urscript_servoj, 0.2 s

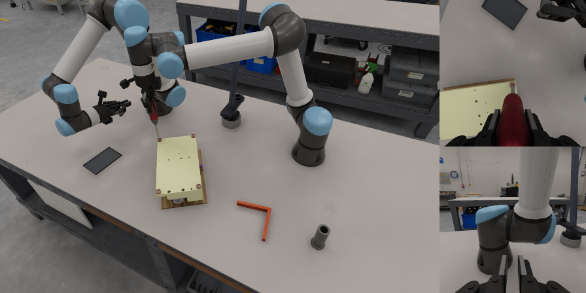R joints -18 18 108 46 97 -2, 308 -391 198, -97 18 -17, 18 98 1, 14. L joints 52 23 72 95 90 -11, 355 -184 283, 1 -1 -100, -89 -46 0, 33. Camera 1020 484 911, -63 -35 -69, -46 89 -2
servoj([-0.3080, 0.3101, 1.8900, 0.7964, 1.6970, -0.0334]) # right
rq_move(214) # right
servoj([0.9137, 0.3997, 1.2545, 1.6647, 1.5676, -0.1834]) # left
rq_move(156) # left

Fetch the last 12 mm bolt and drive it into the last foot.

servoj([-0.3083, 0.3103, 1.8900, 0.7960, 1.6969, -0.0356]) # right
servoj([0.9135, 0.4018, 1.2521, 1.6665, 1.5680, -0.1837]) # left
rq_move(184) # left
